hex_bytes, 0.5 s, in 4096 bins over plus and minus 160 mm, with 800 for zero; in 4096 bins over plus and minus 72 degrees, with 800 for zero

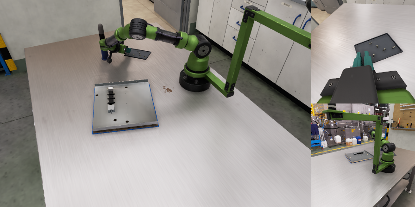R -172 715 1283, 44 54 72, 85 0 -52, 11. Camera 752, 0 67 74, 100 0 0

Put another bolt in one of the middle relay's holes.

780801853800800800E9B
